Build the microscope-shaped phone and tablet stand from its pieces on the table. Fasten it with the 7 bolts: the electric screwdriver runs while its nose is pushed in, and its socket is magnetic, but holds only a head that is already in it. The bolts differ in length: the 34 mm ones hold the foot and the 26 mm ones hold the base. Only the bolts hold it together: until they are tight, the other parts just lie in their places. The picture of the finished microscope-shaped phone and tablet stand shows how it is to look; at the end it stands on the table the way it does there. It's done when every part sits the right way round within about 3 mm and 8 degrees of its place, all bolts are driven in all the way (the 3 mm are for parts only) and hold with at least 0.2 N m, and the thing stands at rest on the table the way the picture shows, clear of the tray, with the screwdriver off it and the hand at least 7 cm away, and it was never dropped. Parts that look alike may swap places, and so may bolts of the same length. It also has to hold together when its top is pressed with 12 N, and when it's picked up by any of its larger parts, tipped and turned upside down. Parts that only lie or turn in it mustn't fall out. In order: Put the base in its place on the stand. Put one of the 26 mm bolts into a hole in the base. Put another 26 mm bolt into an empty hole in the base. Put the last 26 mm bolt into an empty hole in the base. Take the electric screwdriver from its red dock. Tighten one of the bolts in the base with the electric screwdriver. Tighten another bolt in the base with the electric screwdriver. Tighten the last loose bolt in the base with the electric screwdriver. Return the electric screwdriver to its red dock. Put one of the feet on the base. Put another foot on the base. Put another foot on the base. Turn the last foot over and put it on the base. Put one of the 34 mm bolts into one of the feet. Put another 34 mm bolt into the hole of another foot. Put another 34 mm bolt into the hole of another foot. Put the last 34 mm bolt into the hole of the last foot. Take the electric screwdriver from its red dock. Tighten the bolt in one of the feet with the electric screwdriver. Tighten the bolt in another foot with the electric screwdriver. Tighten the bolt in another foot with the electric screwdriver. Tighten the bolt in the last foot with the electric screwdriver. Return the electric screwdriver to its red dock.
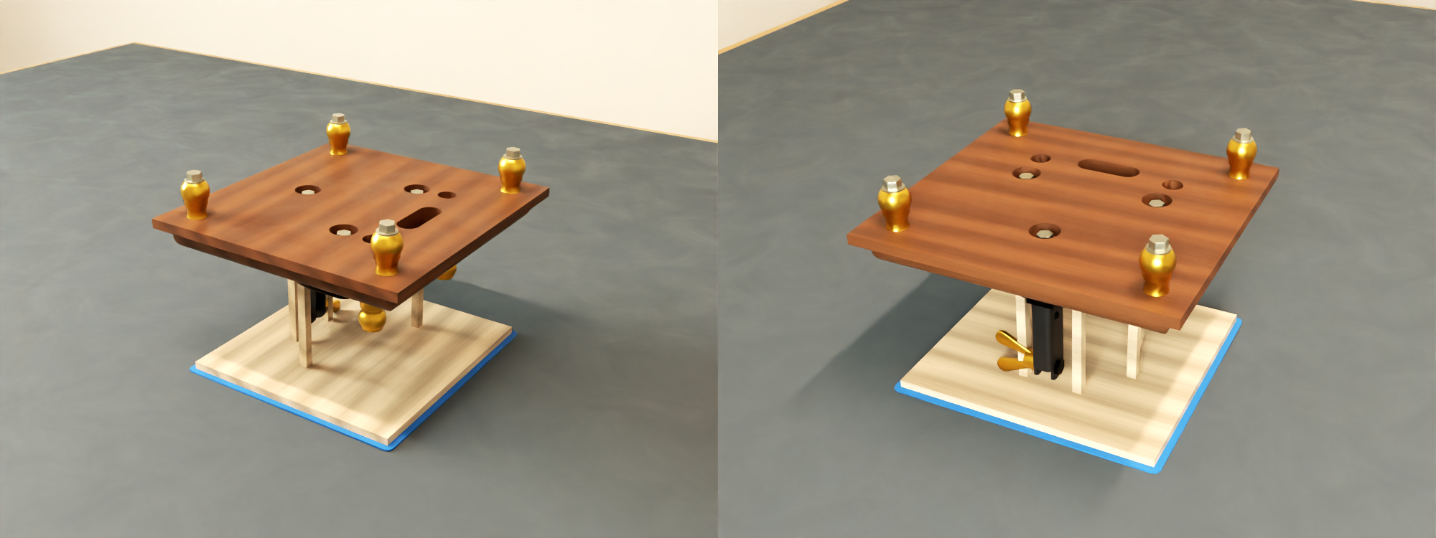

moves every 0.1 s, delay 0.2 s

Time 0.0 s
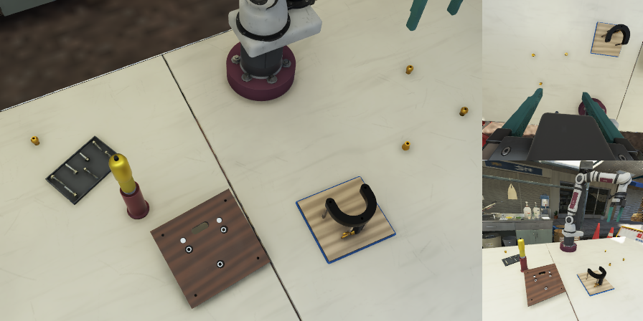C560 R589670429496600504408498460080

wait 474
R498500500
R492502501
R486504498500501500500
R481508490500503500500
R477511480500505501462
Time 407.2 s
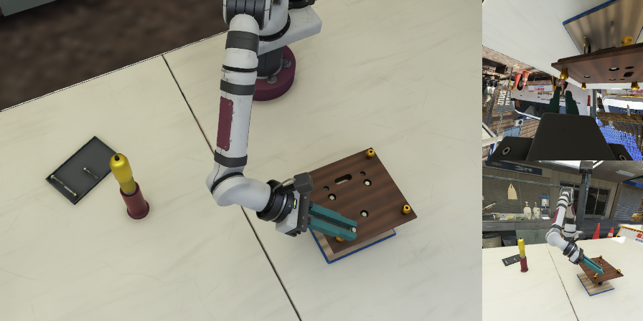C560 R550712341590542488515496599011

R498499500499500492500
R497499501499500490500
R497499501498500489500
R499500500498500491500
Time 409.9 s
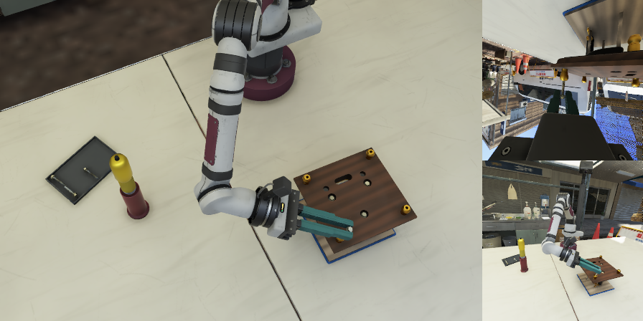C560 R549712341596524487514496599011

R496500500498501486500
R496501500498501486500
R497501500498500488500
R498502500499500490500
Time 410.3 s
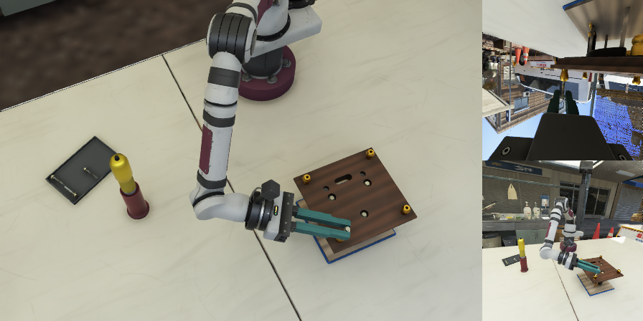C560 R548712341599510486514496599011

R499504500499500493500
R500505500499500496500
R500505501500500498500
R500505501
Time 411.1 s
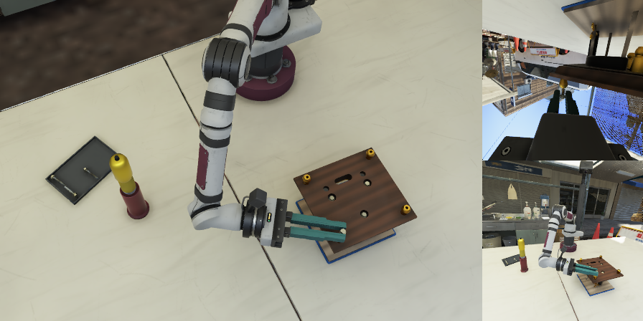C560 R547715341599496487513495599011

R499501499
R499500499
R499500500
R500501500
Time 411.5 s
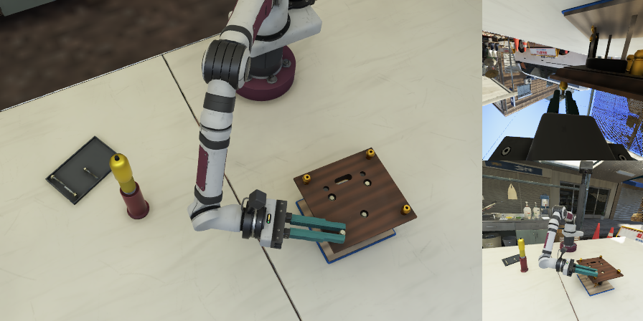C560 R547716341599496487513495599011

R500502500
hold
R500501500
hold
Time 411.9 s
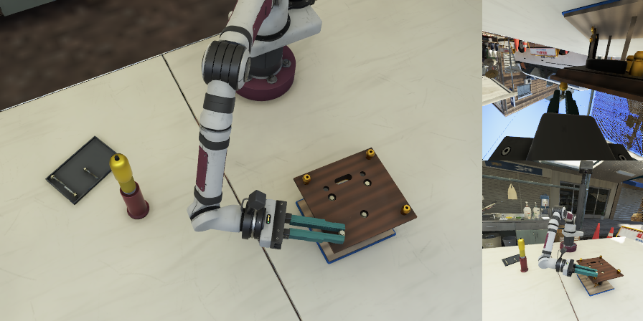C560 R547717341599496487513495599011

R500501500
R500501500500500500515
R500501500500500500508
hold
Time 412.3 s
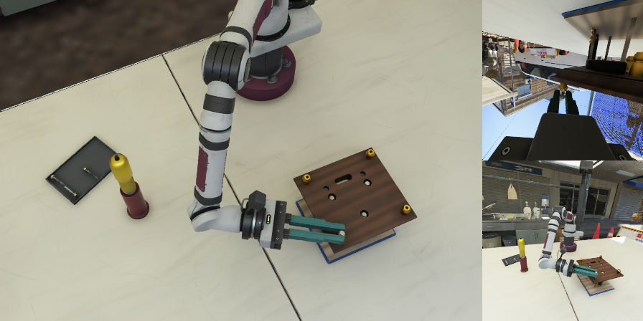C560 R547717341599496487513495599011

hold
hold
hold
hold
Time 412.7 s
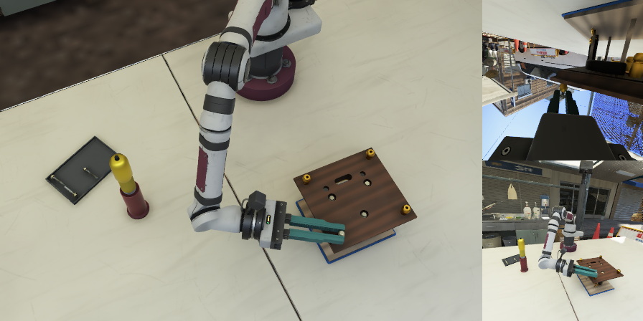C560 R547717341599496487513495599017

hold
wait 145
R499499500
R496494501
R491487500
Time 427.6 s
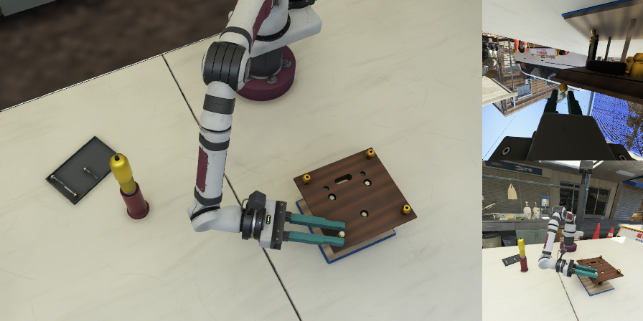C560 R547717341599496487513495599019

R484482492500500501500
R477481483501501503500
R467486479503502507500
R457493479504504510500
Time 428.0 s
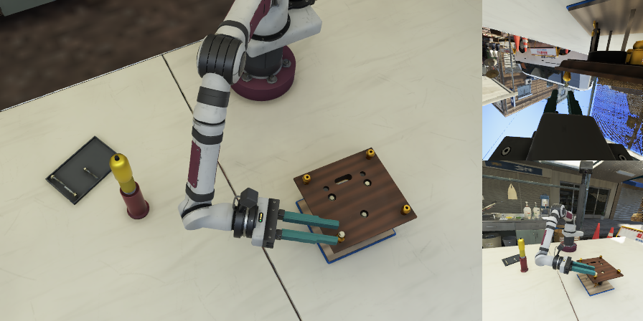C560 R542712339599497487513495599019

R449498482505505514500
R445502486506506517500
R442505489507507518500
R440508491507507518500
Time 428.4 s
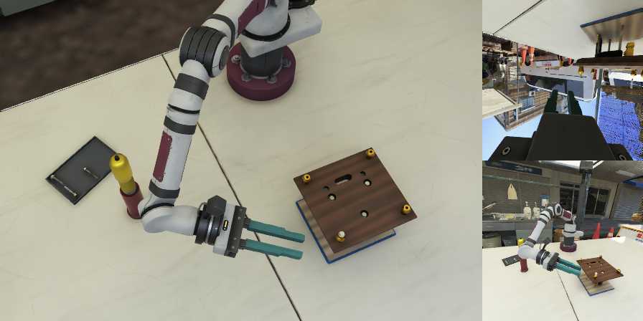C560 R524709332597514482519492598019

R440509494507506518500
R441510498507506518500
R441512502506506518500
R440513504506507519500
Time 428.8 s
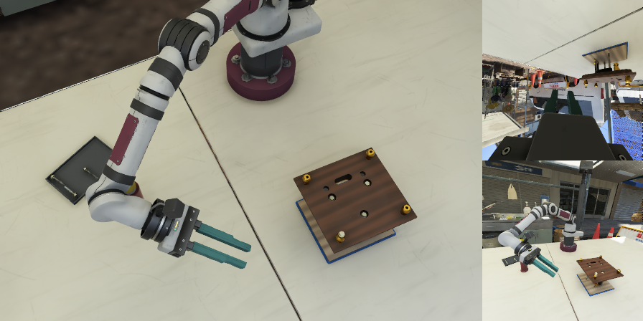C560 R499712329589539477530488595019

R440514508507507519500
R440514512507506518500
R441514517507506518500
R441514520507506519500
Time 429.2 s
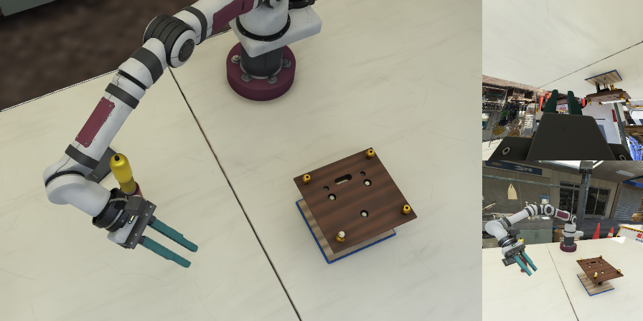C560 R474717331574562475541488591019

R442514522507506519500
R444513524507506519500
R446514527508506519500
R446516530508506518500
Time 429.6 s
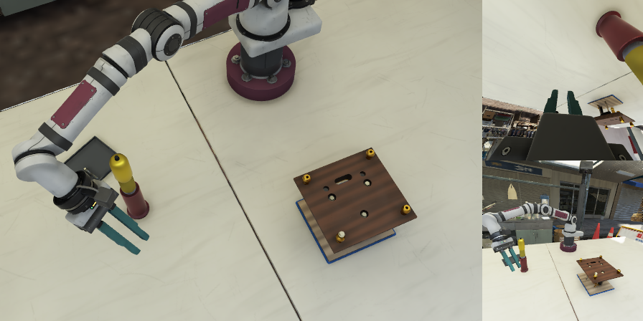C560 R450722340554581476551492586019

R447516533507505518500
R450516535507505519500
R454516538508506519500
R457517541508506519500
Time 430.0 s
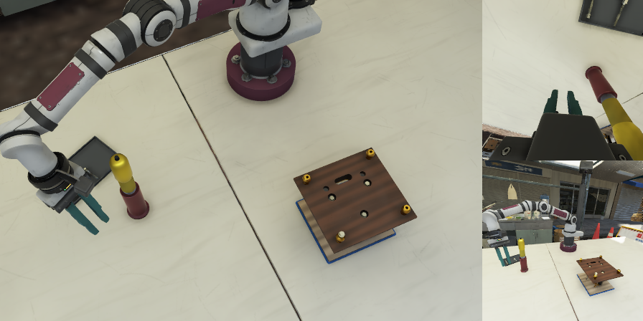C560 R429728352531593481559497581019

R462519542507505517500
R470522540506504514500
R481523534504503509500
R491523526503501505500
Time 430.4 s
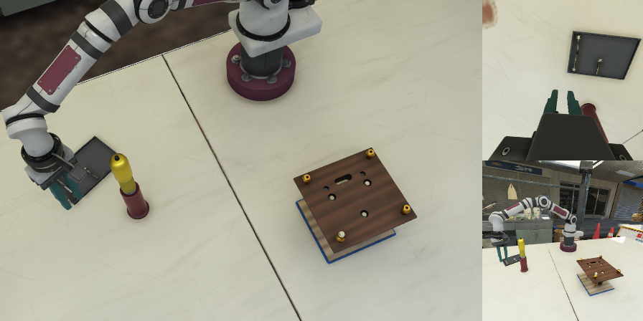C560 R412734369506599488565505576019

R498521514
R501518505
R501511500
hold
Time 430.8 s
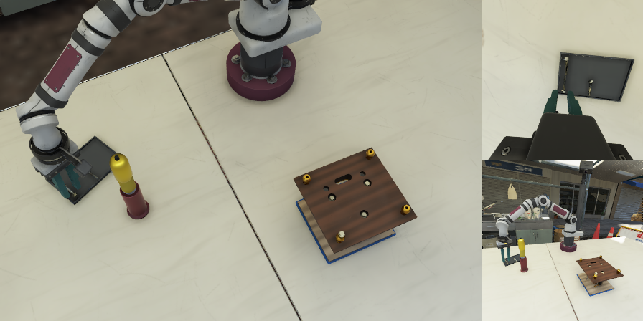C560 R408743377500600491566507575019

hold
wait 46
R501501500
R501503501
R501505501
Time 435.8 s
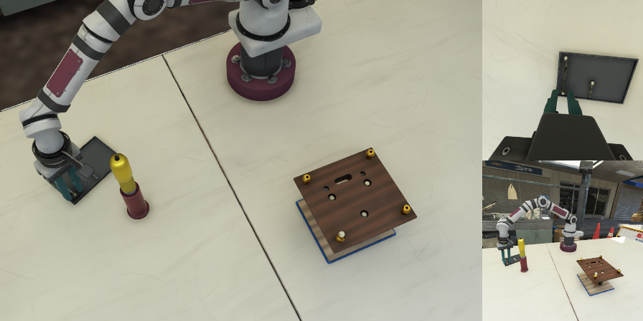C560 R408745377500600492566506575019

R500505500
R499504499
R499503500
R500503500
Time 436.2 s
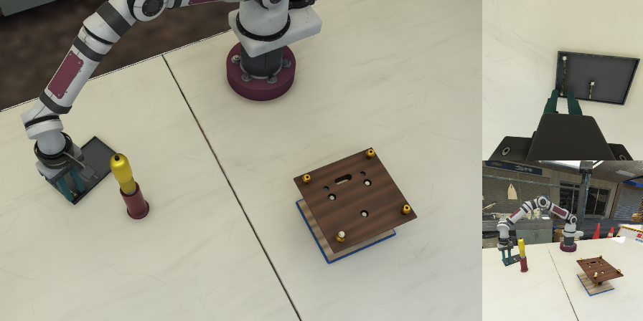C560 R409747378500600492566506575019

R500503500
hold
hold
R500500500500500500481
